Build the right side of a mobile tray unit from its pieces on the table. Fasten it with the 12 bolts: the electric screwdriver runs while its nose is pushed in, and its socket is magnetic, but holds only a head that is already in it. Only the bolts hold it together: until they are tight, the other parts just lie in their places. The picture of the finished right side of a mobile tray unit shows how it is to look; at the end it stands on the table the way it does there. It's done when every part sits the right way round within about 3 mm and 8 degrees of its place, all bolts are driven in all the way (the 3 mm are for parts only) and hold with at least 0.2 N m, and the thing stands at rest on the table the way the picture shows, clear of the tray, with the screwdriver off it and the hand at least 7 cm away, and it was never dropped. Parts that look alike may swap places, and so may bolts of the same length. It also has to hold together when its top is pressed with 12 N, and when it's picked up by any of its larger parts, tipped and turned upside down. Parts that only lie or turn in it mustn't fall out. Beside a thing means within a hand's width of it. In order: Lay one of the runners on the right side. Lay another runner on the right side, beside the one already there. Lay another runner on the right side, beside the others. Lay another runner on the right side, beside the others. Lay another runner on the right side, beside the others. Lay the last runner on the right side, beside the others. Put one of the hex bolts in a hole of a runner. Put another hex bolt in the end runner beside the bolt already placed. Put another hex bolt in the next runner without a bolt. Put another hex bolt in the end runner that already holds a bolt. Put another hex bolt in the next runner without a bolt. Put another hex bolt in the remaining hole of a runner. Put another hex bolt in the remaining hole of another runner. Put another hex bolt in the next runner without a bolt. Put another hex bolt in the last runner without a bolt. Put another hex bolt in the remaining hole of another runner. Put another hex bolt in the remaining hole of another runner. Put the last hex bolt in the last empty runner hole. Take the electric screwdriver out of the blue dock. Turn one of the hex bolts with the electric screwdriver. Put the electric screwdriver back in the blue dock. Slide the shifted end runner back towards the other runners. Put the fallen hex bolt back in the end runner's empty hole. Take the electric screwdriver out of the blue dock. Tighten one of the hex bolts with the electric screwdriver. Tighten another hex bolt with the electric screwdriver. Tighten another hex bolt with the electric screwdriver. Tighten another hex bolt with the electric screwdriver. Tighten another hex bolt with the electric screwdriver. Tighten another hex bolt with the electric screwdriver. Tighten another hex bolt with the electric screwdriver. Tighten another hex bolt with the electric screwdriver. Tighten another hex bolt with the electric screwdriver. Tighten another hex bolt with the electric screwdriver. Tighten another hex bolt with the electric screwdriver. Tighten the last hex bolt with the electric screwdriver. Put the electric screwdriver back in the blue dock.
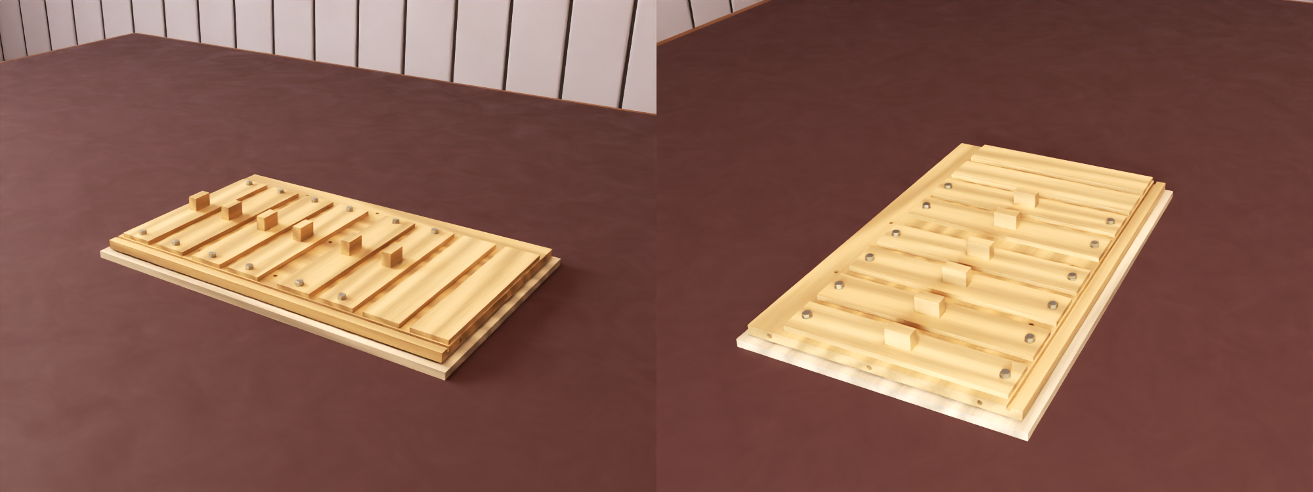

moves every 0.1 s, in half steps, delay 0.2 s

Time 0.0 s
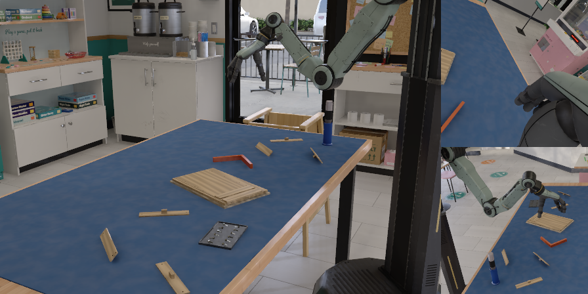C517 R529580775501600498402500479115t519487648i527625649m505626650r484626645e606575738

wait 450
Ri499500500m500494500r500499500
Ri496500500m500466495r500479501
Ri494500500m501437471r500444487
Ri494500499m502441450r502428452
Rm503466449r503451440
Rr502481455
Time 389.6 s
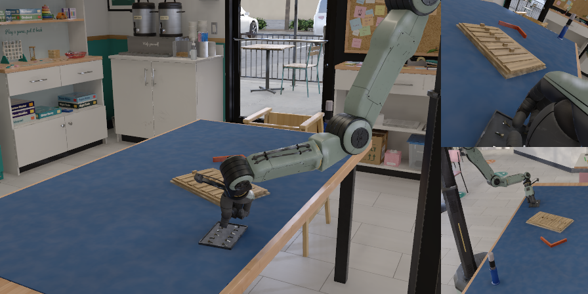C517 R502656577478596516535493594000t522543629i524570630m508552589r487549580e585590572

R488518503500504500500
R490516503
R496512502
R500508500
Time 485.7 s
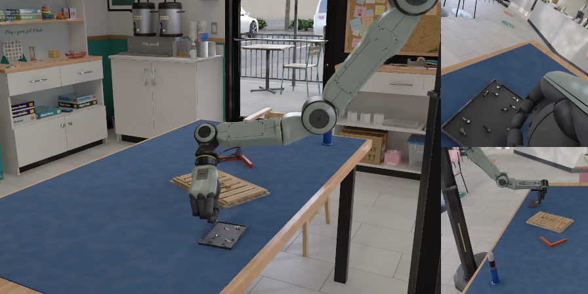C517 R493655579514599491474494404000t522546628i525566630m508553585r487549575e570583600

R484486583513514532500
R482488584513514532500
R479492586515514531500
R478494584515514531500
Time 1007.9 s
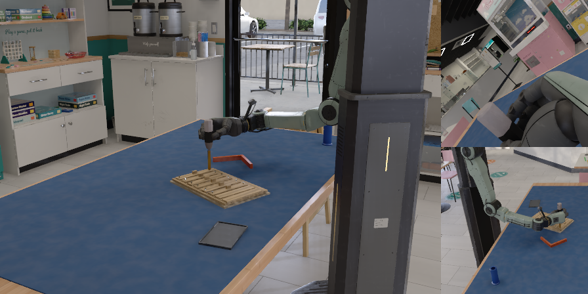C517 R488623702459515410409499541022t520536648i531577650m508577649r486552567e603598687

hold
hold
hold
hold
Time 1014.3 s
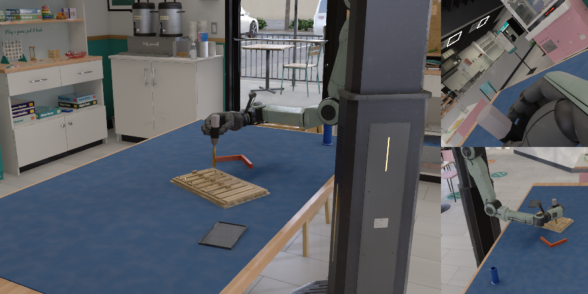C517 R494616694476515404403500524023t517535648i531576650m508578650r486552567e603598687

Rm499481491
hold
hold
Rt507540483
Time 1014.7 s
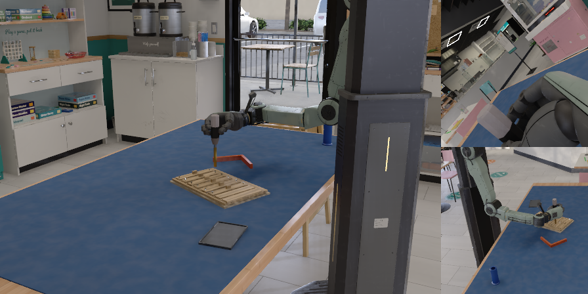C517 R494616694476515404403500524023t519535648i531577650m507577649r486552567e603598687

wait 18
R500502500t505540483i497480493m500482492
R498514501
R498522501
R498520501
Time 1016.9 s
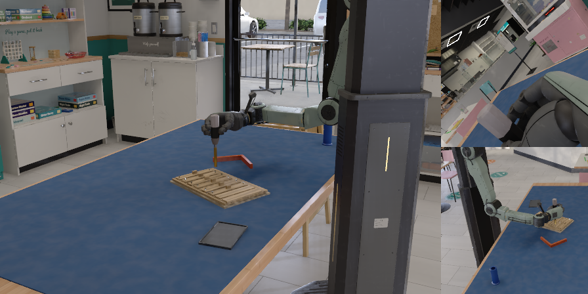C517 R494616694476515404403500524023t519535648i530577650m508577649r486552567e603598687

R500510500
R502504499
hold
hold
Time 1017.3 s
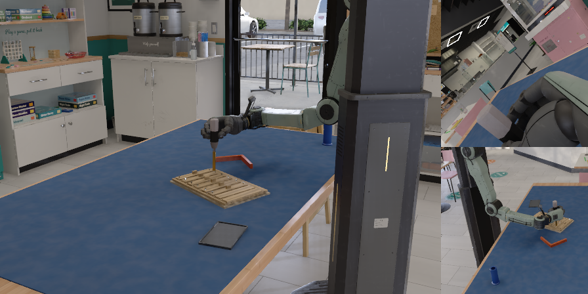C517 R493620694476515404403500524023t518535648i530577650m508578649r486552567e602598688

hold
hold
hold
hold
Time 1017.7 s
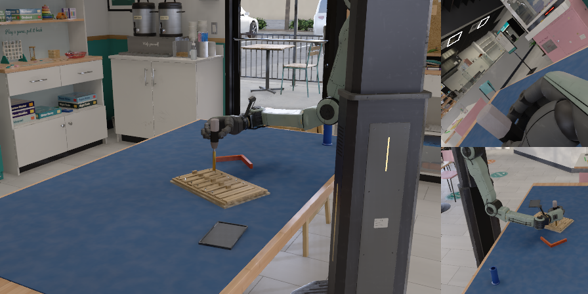C517 R493620694476515404403500524023t518535648i530577650m508578650r486552567e602598688

R502500499
R500498500
R500496500
R499494498
R502496499
R507498497
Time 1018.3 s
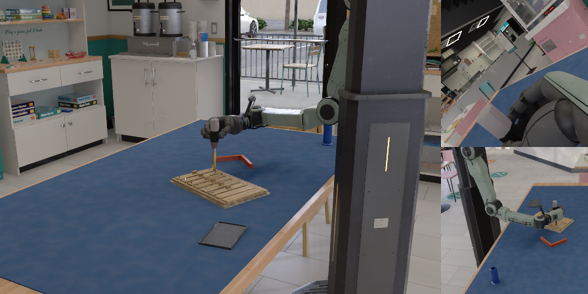C517 R493620694476515404403500524023t518535648i530577650m508578650r486552567e602598688

R509498496
hold
hold
hold
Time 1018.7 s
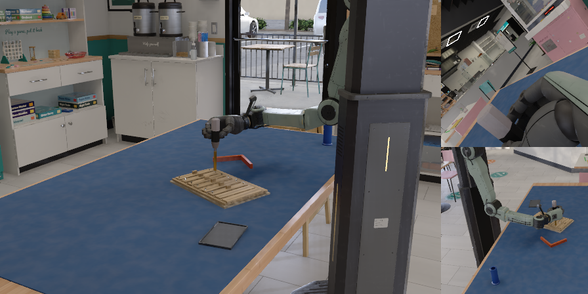C517 R495620694476515404403500524023t518535648i530577650m508578650r486552567e603598687

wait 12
R501498502
R502502504
R501506502
hold
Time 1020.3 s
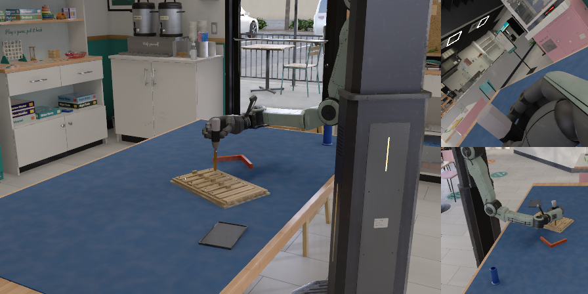C517 R495619694476515404403500524023t518535648i530577650m508578650r486552567e603598687

hold
R500500500
hold
hold
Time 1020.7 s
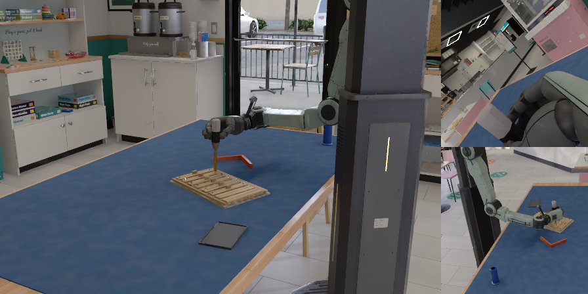C517 R495620694476515404403500524023t518535648i530577650m508578650r486552567e603598687

hold
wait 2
R502502499
R502504499
R500506500
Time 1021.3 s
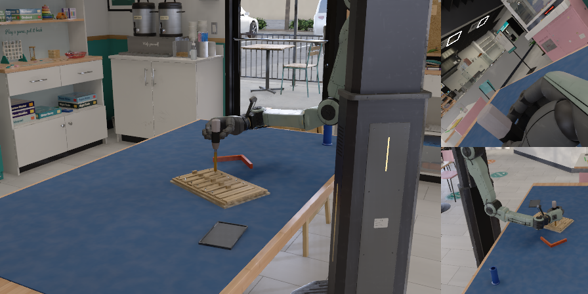C517 R495621694476515404403500524023t518535648i530577650m508578650r486552567e603598687

R500508500
hold
hold
R500506500
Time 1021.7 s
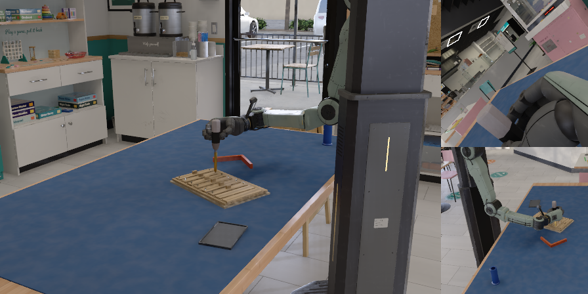C517 R495621694476515404403500524023t518535648i530577650m508578649r486552567e603598688

R502508499
hold
hold
R500508500
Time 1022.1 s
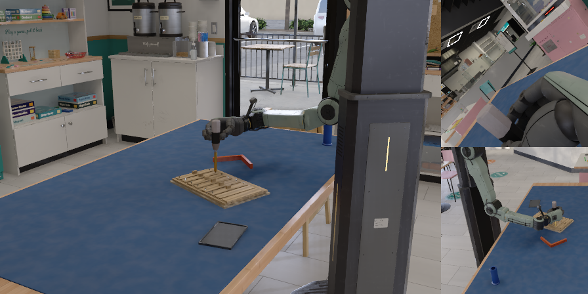C517 R495621694476515404403500524023t518535648i530577650m508578649r486552567e602598688

hold
hold
R501508497
hold
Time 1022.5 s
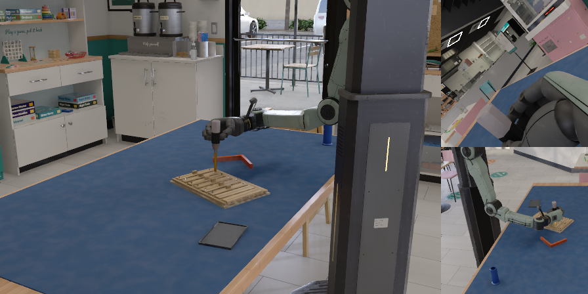C517 R495622694476515404403500524023t519535648i530577650m509577649r486552567e602598688

hold
R502508499
R502510499
hold
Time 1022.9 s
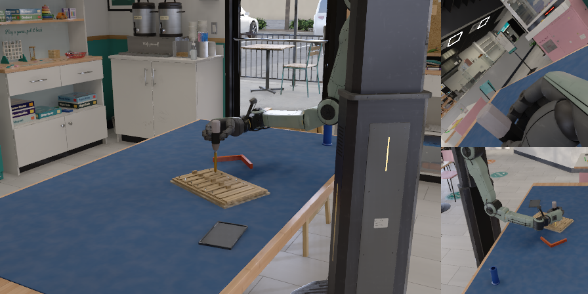C517 R495622694476515404403500524023t519535648i530577650m509578649r486552567e602598688

hold
Rt504539483
hold
R499510498
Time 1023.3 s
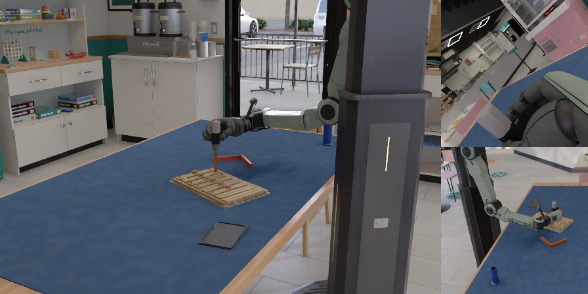C517 R495622694476515404403500524023t519535648i530577650m509578649r486552567e602598688

hold
R502508499
hold
hold
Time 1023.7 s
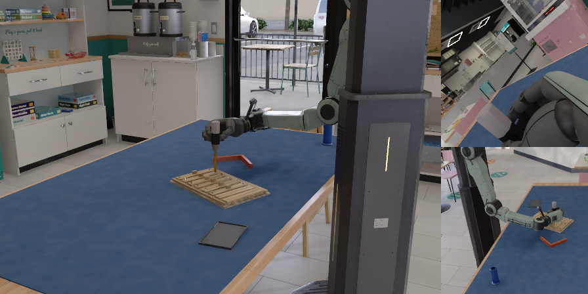C517 R494622694476515404403500524023t519535648i530577650m509578650r486552567e602598688

R501510497
hold
hold
hold
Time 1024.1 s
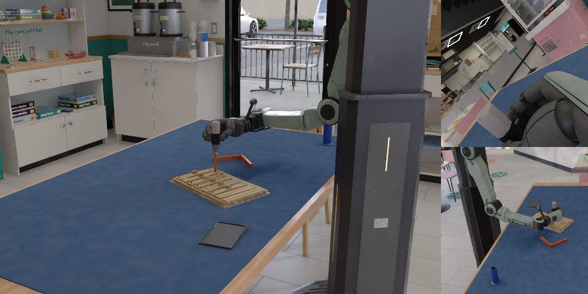C517 R495623694476515404403500524023t519535648i530577650m509578650r486552567e602598688

hold
hold
R502510499
hold
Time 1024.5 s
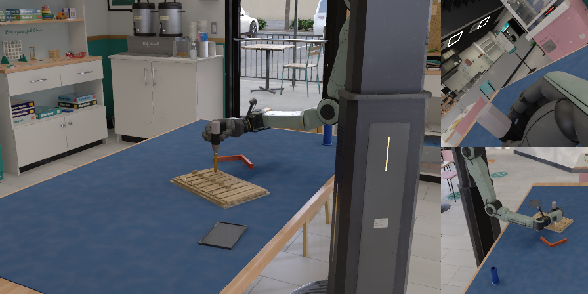C517 R495623694476515404403500524023t519535648i530577650m509578650r486552567e602598688

hold
hold
R501510497
hold
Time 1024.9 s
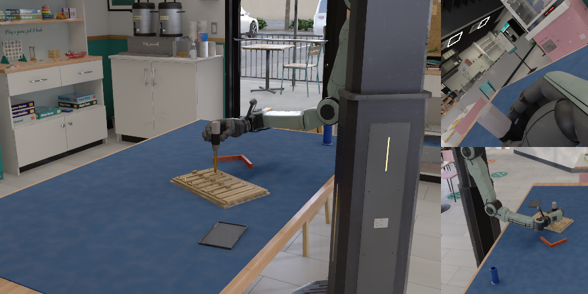C517 R495623694476515404403500524023t519536648i530577650m509578650r486552567e602598688

hold
hold
hold
R502510499
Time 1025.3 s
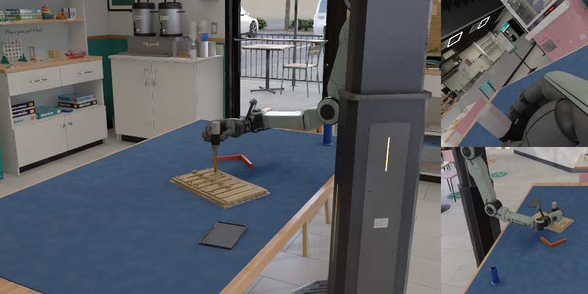C517 R495623694476515404403500524023t519536648i530577650m509578650r486552567e602598688

Rt503539484
Rt503536485i497477491m498478490
Ri497475491m498477489
R501510497i497477492m499479491
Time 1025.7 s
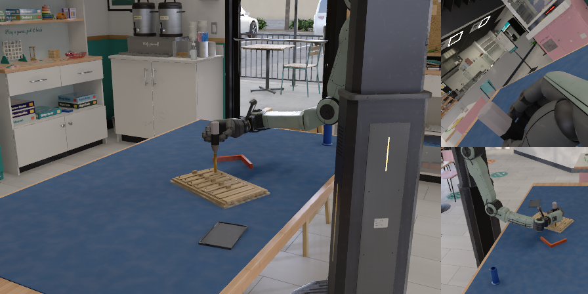C517 R495623694476515404403500524023t519537648i530579651m509580650r486552567e602598688

Rm499480491
Rt503538484
R501512497
hold
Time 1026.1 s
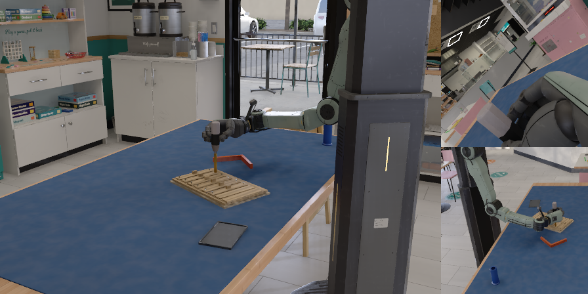C517 R495623694476515404403500524023t519536648i530578650m509578650r486552567e602598688

hold
hold
hold
hold
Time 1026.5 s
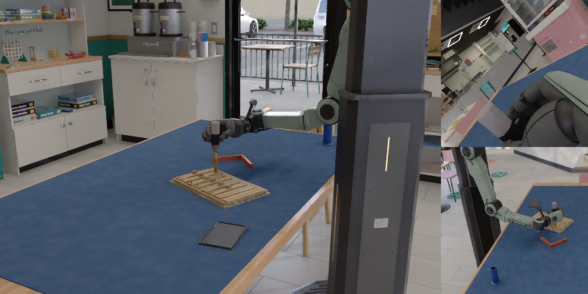C517 R494623694476515404403499524023t519536648i530578650m508578650r486552567e602598688

hold
hold
Rt502537484
hold
Ri498478492
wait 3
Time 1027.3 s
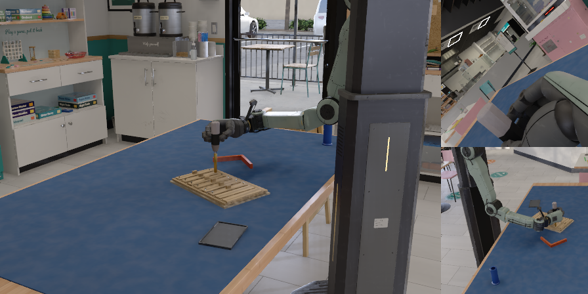C517 R494623694476515404403500524023t519536648i532578650m508578650r486552567e602598688

hold
hold
hold
hold
hold
hold
hold
hold
hold
Ri496478492
hold
hold
hold
hold
Rt501537484
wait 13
Rt501537485
hold
hold
hold
hold
R505510496502500499500
R512506488509500505500
R518504478515500513500
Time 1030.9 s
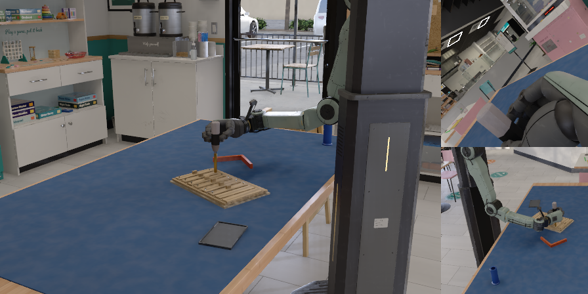C517 R494623694476515404403500524023t519536648i531578650m509578650r486552567e602598688

R522504472519500517500
R527508469523500520500
R527508469523500520500
R526508472522500518500
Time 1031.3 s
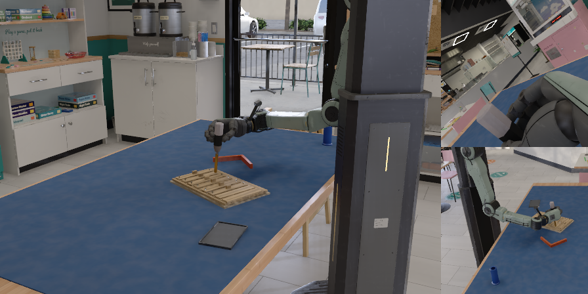C517 R498623690474522406404489524023t518536648i531577650m508578650r486552567e607599684

R520508477519500516500
R513506485512500512500
R507498492
R502492499t502538484
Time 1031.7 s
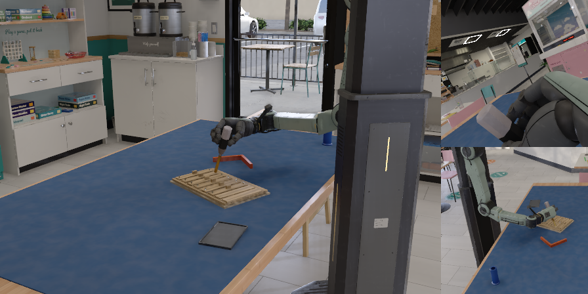C517 R503624684470534411406472521023t518536648i531577650m508578650r486552567e614600678

R495484504496498497500
R493480508492498493500
R491478509487496486500t506539484i497481493
R489478510482494482500
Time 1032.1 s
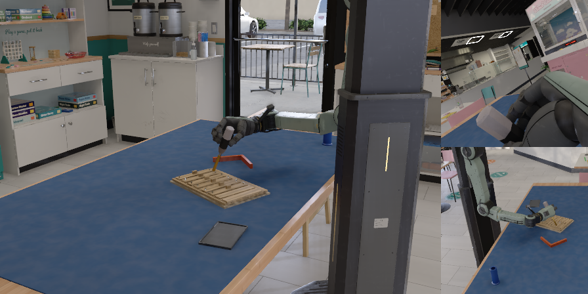C517 R503622684470535411406471520022t515535648i531575650m508579650r486552567e615600677

R488484508481494478500t508539484
R487490506480494476500
R491496504481494478500
R495498503484494481500t508539484
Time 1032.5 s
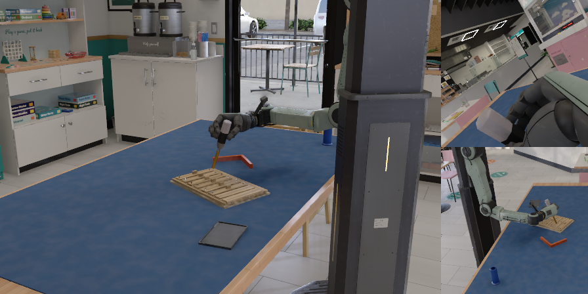C517 R501618686477527406403486520022t514535648i530575650m508579650r486552567e610600681

R496498502489496485500
R497498499494498492500
Rt509539484
hold
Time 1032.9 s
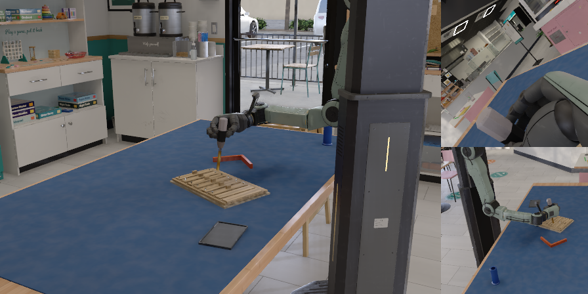C517 R500617686485517403401503516023t515535648i530575650m508579650r486552567e606599684

hold
hold
hold
hold
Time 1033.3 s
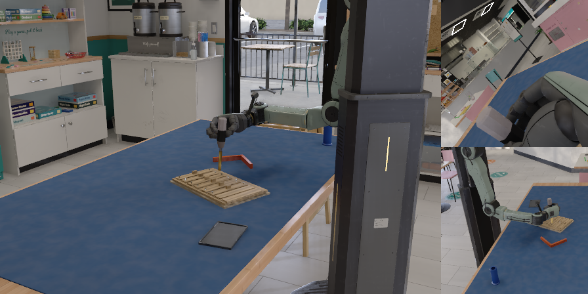C517 R500617686485516402401504516023t516535648i530576650m508578650r486552567e606599684

hold
Rt509539484
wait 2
Ri497480492
hold
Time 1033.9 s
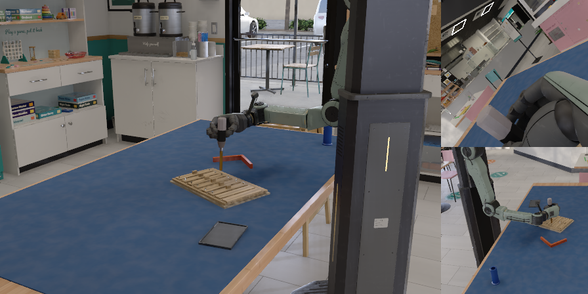C517 R500617686485516403401504516023t517535648i530576650m508578649r486552567e606599684

hold
hold
hold
hold
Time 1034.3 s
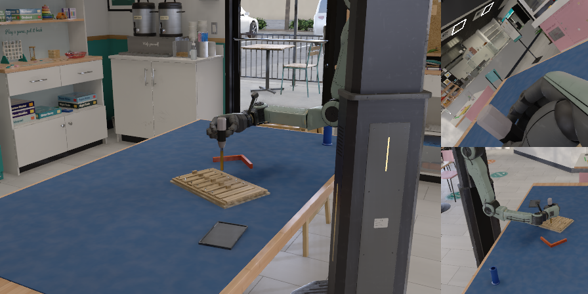C517 R500617686485516403401504516023t517535648i530576650m508577649r486552567e606599684

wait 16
R500502500t507540483i498480493m499482492
R500508500
R497510499
hold
R500500500
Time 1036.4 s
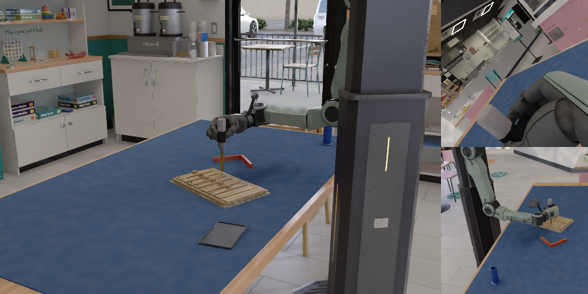C517 R500618686485516402401504516023t517535648i530576650m508578649r486552567e605599684

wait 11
R500500500
R500504500
R500506500
R500506500
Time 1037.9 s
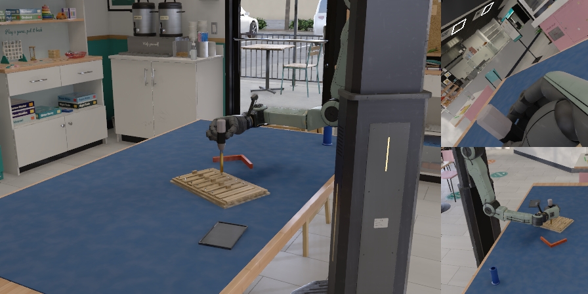C517 R499619686485516403401504516023t517535648i530576650m508578649r486552567e605599685

hold
hold
hold
hold
